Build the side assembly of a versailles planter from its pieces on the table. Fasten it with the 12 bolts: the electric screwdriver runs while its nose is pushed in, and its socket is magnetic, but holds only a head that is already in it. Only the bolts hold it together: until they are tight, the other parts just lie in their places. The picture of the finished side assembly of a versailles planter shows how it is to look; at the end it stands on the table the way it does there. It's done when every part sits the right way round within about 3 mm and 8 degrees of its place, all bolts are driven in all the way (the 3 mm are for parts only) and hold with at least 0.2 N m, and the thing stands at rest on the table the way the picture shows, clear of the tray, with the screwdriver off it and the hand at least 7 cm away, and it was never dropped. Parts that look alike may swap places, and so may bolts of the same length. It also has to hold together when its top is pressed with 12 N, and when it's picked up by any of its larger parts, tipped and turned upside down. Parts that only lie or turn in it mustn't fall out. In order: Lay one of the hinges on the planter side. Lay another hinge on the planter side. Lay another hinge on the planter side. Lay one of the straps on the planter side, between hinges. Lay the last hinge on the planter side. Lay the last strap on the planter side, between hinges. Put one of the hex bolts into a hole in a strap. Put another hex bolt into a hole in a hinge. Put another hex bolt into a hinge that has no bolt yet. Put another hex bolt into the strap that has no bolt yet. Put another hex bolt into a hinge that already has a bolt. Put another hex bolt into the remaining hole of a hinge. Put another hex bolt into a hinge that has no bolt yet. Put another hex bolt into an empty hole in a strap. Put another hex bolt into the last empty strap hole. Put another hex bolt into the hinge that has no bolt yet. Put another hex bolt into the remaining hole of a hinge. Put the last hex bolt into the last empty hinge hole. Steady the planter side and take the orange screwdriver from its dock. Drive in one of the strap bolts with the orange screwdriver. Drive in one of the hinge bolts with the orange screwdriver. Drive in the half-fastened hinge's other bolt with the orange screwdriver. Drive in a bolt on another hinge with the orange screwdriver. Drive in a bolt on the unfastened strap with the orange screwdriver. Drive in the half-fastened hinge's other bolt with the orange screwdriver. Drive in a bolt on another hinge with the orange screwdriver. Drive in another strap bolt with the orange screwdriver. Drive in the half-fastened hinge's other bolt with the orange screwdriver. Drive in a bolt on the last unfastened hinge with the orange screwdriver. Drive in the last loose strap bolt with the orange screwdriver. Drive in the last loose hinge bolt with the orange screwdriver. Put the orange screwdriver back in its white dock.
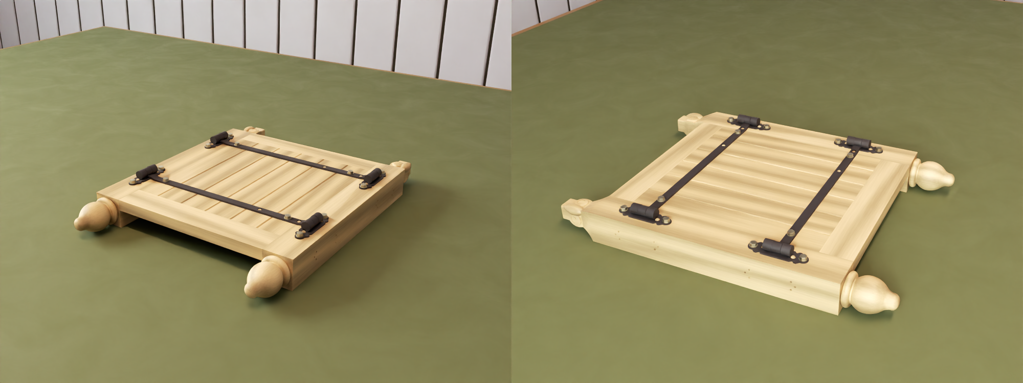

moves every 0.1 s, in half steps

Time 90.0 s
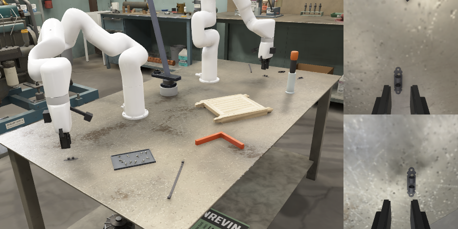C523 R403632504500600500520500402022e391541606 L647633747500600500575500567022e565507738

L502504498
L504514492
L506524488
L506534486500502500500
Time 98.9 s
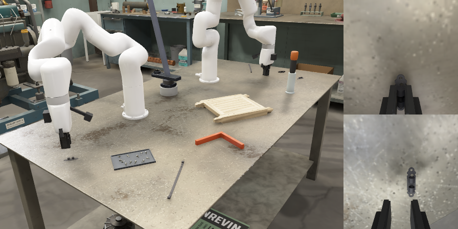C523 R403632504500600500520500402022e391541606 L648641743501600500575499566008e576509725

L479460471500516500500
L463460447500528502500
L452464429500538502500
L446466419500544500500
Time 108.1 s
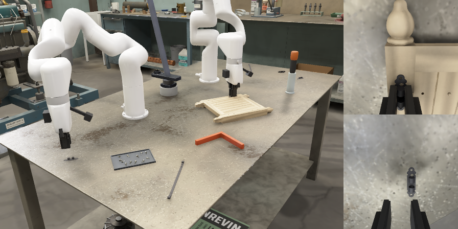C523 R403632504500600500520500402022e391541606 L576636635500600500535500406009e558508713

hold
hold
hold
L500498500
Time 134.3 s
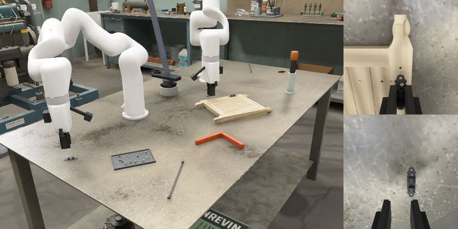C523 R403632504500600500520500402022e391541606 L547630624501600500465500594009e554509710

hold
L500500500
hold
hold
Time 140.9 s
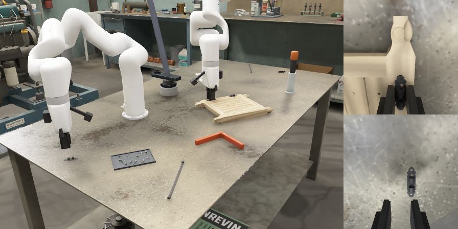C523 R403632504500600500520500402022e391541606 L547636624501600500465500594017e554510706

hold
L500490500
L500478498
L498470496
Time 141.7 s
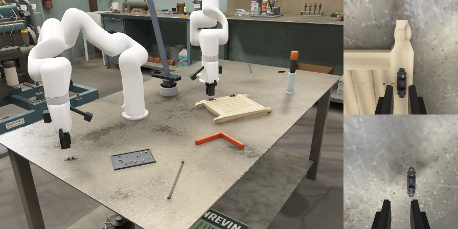C523 R403632504500600500520500402022e391541606 L546629623501600500465501594017e554509710

hold
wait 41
L500500500500500500505
L504494504
L512486512
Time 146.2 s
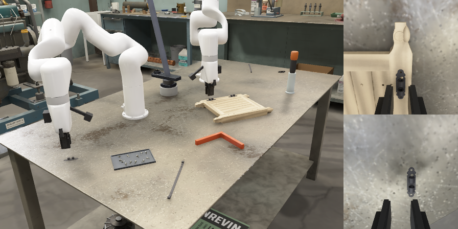C523 R403632504500600500520500402022e391541606 L545629623501600500465500594017e554509710

L529482527500502500500
L543482545
L560484561500504500500
L570488572500506500500
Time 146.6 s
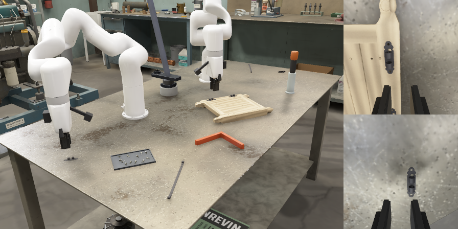C523 R403632504500600500520500402022e391541606 L554625632501600500467501594022e556507721

L576492580
L574492580500504500500
L574494580500506500500
L574498580502506500500
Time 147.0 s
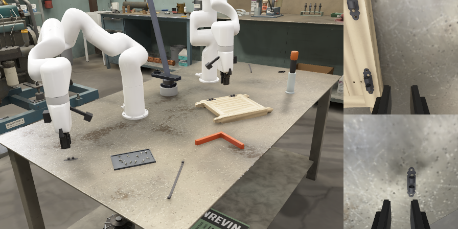C523 R403632504500600500520500402022e391541606 L569623649501600499471501596022e558506738

L578498582502506500500
L574496580502506500500e498516572
L578498582502504500500
L578500578500504500500
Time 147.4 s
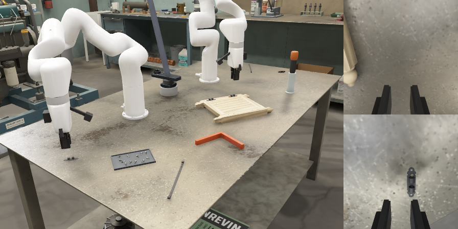C523 R403632504500600500520500402022e391541606 L584623664500600500474500597022e557509754

L578502578500506500500
L574502574502506498500
L578502578502504498500e477514529
L576500576502506498500
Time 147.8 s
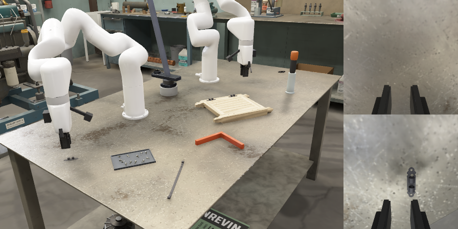C523 R403632504500600500520500402022e391541606 L602623682500600499478501598022e551513762

L578500578
L580500580502504500500
L578500580502506500500
L576500578502506498500e502496494
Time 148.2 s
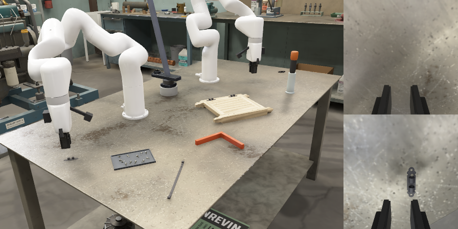C523 R403632504500600500520500402022e391541606 L617623699500600500482500598022e548513763

L578502582502504498500
L578504582500504498500
L580506582500506498500
L580508584502506500500
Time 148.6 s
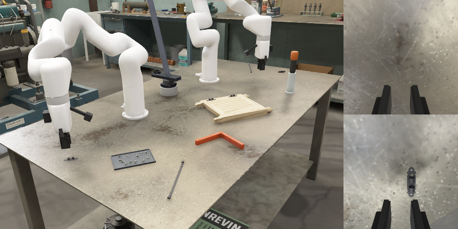C523 R403632504500600500520500402022e391541606 L632624714500600499485501599022e552512759

L580508580502506500500e547486465
L578508578500504498500
L574508576500504498500
L570508574500506500500e557490445
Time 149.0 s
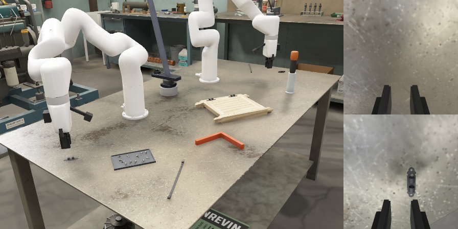C523 R403632504500600500520500402022e391541606 L647626731499600499489501599022e562509750

L572502574500506498500e555502477
L572500574502504496500e549518539
L568506572502504498500
L562516569502504500500
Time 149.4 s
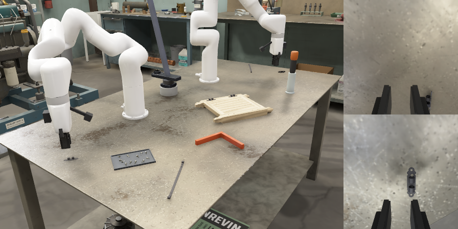C523 R403632504500600500520500402022e391541606 L664627749500600500494500600022e573512755

L558516565500504500500
L547514551
L535512535502502500500
L527512521
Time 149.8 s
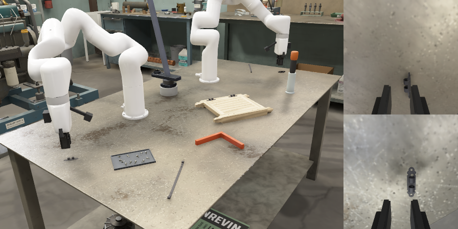C523 R403632504500600500520500402022e391541606 L674630760500600500496500600022e581519766

L518512516
L512510510500502498500
L508508508
hold
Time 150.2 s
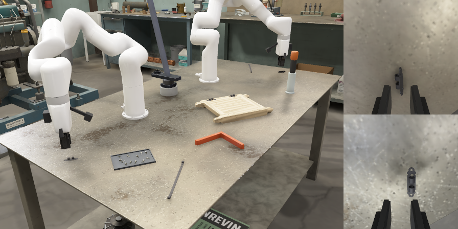C523 R403632504500600500520500402022e391541606 L677632763500600500497500600022e583522769

hold
L500500498
hold
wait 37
L500500500500502500506
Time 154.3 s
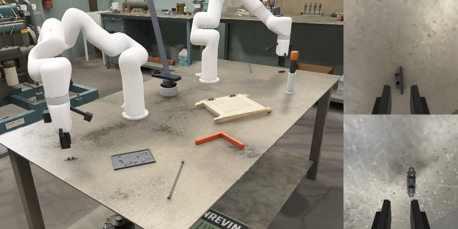C523 R403632504500600500520500402022e391541606 L677632763500600500497500600022e583522769

L500500500500508500500
L502502498500518500500
L502504496500530500500
L502506494500540500500
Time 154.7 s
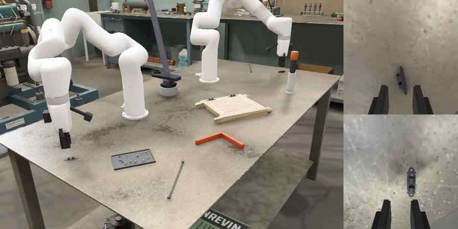C523 R403632504500600500520500402022e391541606 L677633762500600500514500599028e583523770

L504506496500552500500e504510510
L506506494500560500500
L506508492500562500500
L504508492500562500500
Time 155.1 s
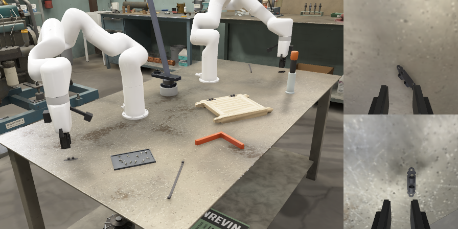C523 R403632504500600500520500402022e391541606 L678635761500600500554500584028e584525773

L504510492500564500500
L506510494500564500500
L504512494500562500500
L504510494500562500500
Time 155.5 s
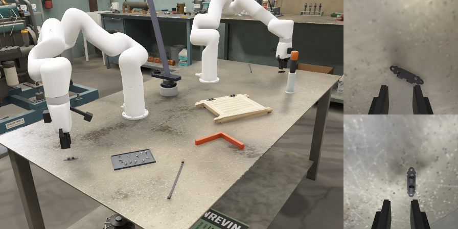C523 R403632504500600500520500402022e391541606 L679636759500600500584500555028e585530778

L504510492500558500500
L504512494500552500500
L504510494500544500500
L502510496500532500500e506506502
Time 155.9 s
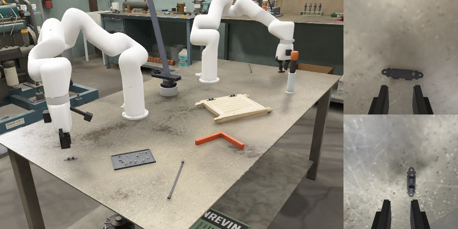C523 R403632504500600500520500402022e391541606 L680639758500600499599500517028e586534781

L502512496500518500500
L500516498500510500500
L498516500
L500510498
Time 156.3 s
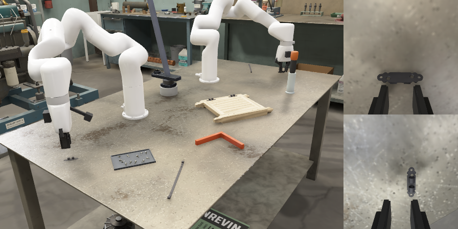C523 R403632504500600500520500402022e391541606 L680642758500600499600500510028e587535781

L500508504
L498504514
L498500518
L498498514
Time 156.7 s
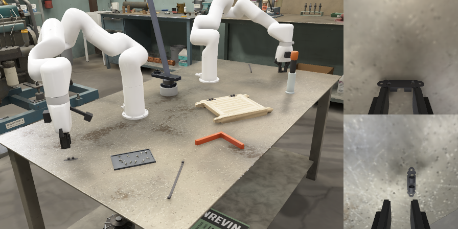C523 R403632504500600500520500402022e391541606 L680642760500600499600500510028e587535782

L500498512
L500498510
L498490506500496500500
L498480502500490500500
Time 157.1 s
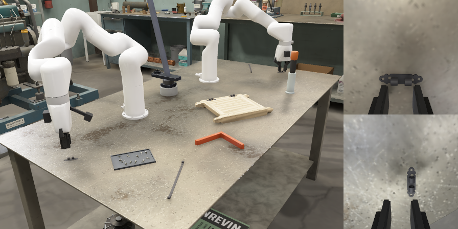C523 R403632504500600500520500402022e391541606 L680641762500600500599500512028e586535782

L498478502502476500500
L496484500500460500500
L494488502500446500500
L494486504500438500494
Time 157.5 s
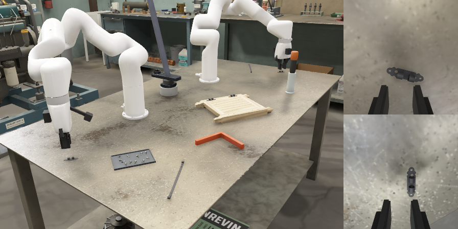C523 R403632504500600500520500402022e391541606 L679637762500600500591500543028e584531780

L494488504500436500500
L494490506500434500500
L492492506500434500504
L494490504500436500500
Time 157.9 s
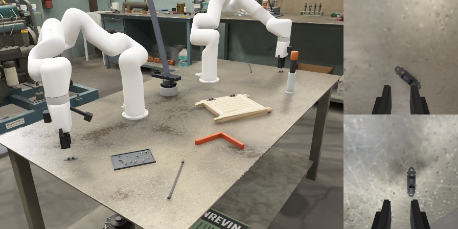C523 R403632504500600500520500402022e391541606 L677635763501600500560499580022e583527776

L494490504500436500500e497480476
L492492506500436500500
L494492504500438500500
L494492504500444500500
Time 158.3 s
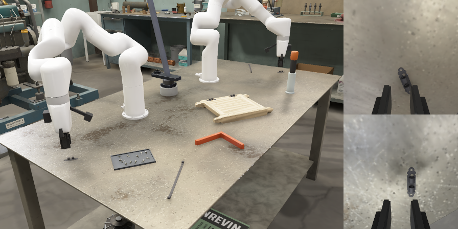C523 R403632504500600500520500402022e391541606 L676633764500600500518500598022e583523771

L496492502498454500500
L498494502500468500500
L498498504500476500500
L498498502500484500500
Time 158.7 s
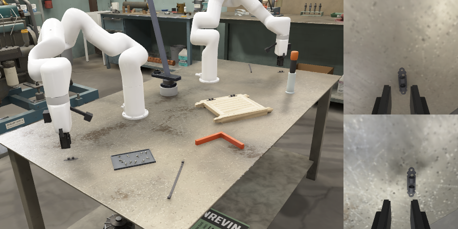C523 R403632504500600500520500402022e391541606 L675632765500600500495500600022e582522769

L498500502500488500500
L500498502500492500500
hold
hold
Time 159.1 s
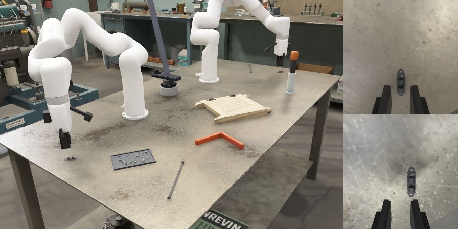C523 R403632504500600500520500402022e391541606 L675632765500600500490500600022e582521768

hold
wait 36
L502504500
L508512500
L512522502
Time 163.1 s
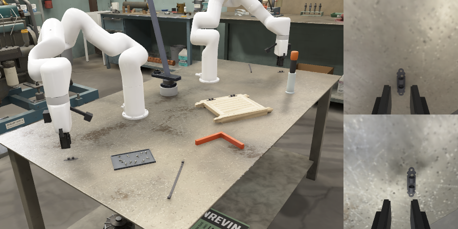C523 R403632504500600500520500402022e391541606 L676633765500600500490500600022e583522769

L516530504
L514534502500498500500e524518507
L512530500
L506522500
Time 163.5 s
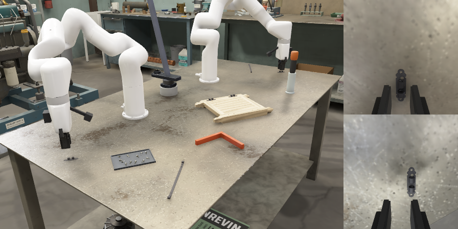C523 R403632504500600500520500402022e391541606 L679640765500600500490500599022e588526771

L504516502
L502512500
L500510498
L498508500
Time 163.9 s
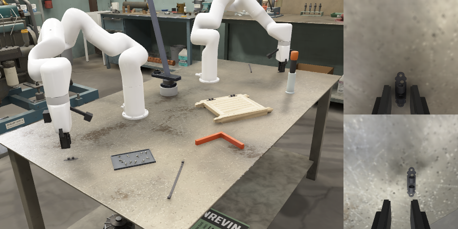C523 R403632504500600500520500402022e391541606 L679642765500600500490500599022e589528772

L500504498
L502502500
L500502500500500500478
L500500500
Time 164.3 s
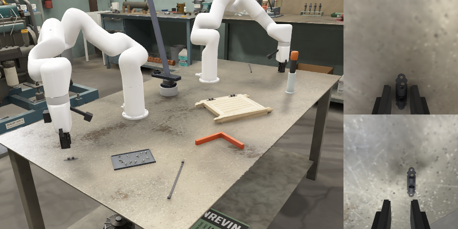C523 R403632504500600500520500402022e391541606 L680643765500600500490500599021e589528772

hold
hold
hold
hold
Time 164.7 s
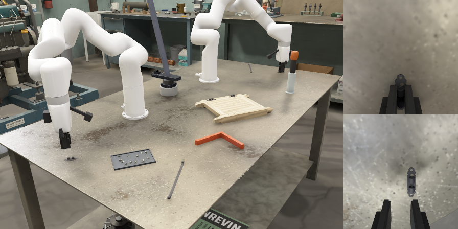C523 R403632504500600500520500402022e391541606 L680643765500600500490500599009e589528772

hold
hold
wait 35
L500496500
L498486496
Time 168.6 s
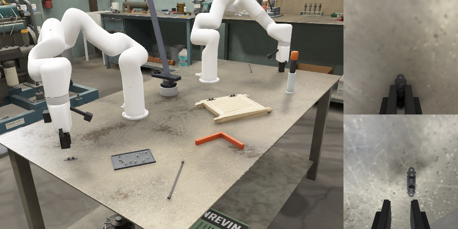C523 R403632504500600500520500402022e391541606 L679643765500600500490500599009e589528772

L492472488
L477464471
L465464449500498500500
L454468427500496500500
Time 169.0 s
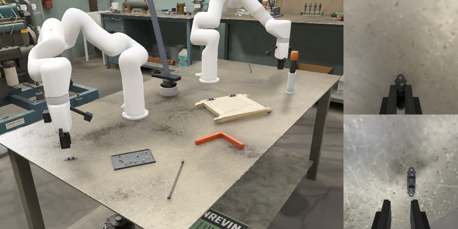C523 R403632504500600500520500402022e391541606 L674636757500600500489500599009e584522768

L448472411e465454441
L446478411500498500500
L444482409498496502500
L444486413498496502500
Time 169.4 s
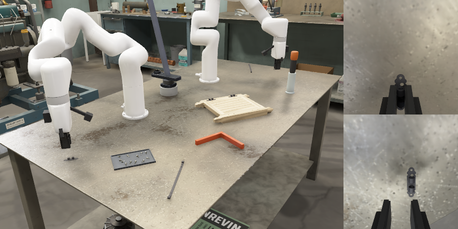C523 R403632504500600500520500402022e391541606 L663631738500600500486500599009e577513755

L442486409498496500500
L442488407500496500500
L440492405500496502500e461488473
L442492407
